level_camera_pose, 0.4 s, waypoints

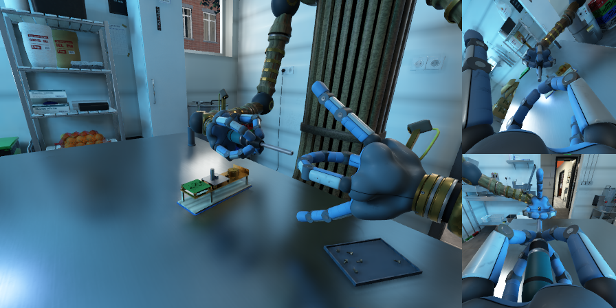R 62 143 528, 60 4 -80, -58 70 -40, 21, tips 0 -21 174, 21 0 173, 0 20 175, -20 -1 174. L 154 139 403, -59 0 81, 81 0 59, 0, tips 0 10 163, 133 0 168, 0 -10 162, -134 0 167. Base. Camera 345, 0 32 95, 100 -1 0
R516536382560504420442570460021t500500500i500500500m500500500r500500500 L538535351441500581581500559000t500500500i500500500m500500500r500500500 B500500500

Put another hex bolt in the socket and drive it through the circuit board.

R516536382560504420441570460006t501521486i472500481m501469477r528499481 L536535354t500491493i502500498m500514488r505500504
